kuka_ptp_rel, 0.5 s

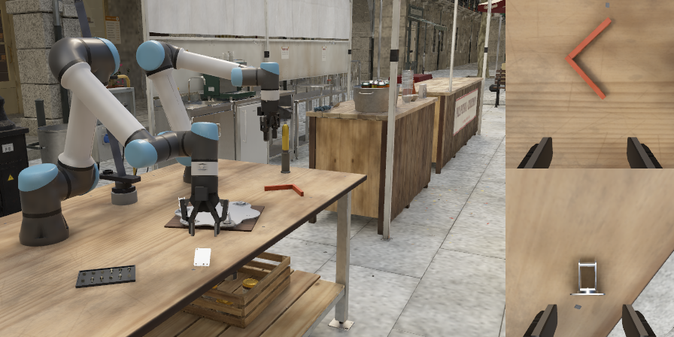R joints 2 19 111 135 103 -113, 617 -316 91, 10 -22 -97, 91 41 0, 60. L joints -23 -19 123 104 90 -22, 428 429 231, 0 0 -100, 1 -100 0, 67. Camera 1423 -1412 576, -49 84 -23, 86 50 -2

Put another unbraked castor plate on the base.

R: PTP_REL {A1 -1.33, A2 1.57, A3 0.36, A4 2.22, A5 0.75, A6 -1.78}
